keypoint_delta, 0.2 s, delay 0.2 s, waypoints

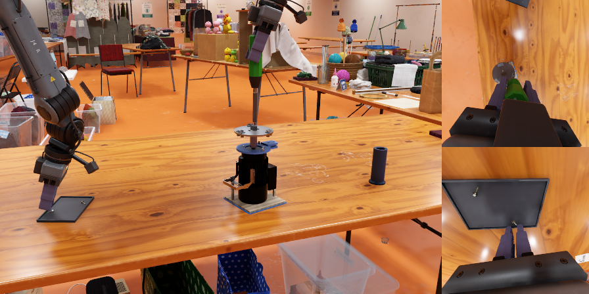R -447 447 1001, -33 94 -4, 14 0 -99, 11. L 81 92 1112, -34 94 -3, -8 1 100, 37. Base. Camera 1236, 0 29 96, 100 1 0

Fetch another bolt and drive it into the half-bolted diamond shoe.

R499499499502502502502502502 L500502499504500464498501538 B500500499
